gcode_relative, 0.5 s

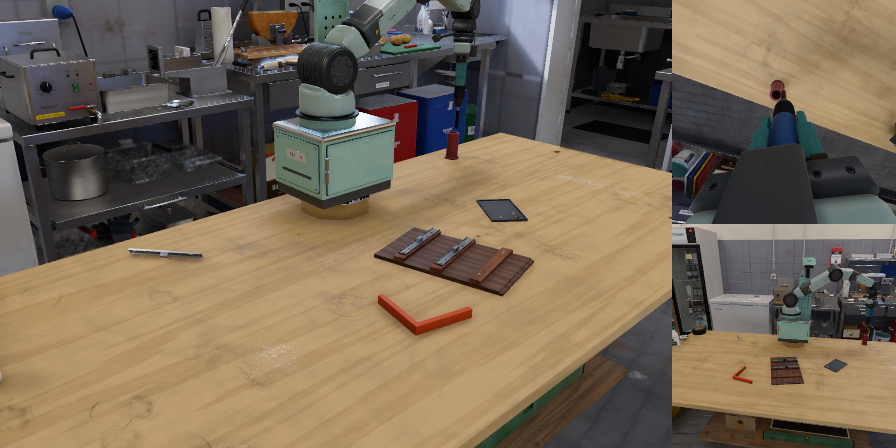R -61 589 267, 2 0 -100, 55 -84 1, 35. Camera 1220 -1065 647, -69 60 -40, 66 75 0

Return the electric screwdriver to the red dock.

G91 G1 X-17.6 Y9.8 Z-12.4 A0.0 B0.5 C1.1 S0.1
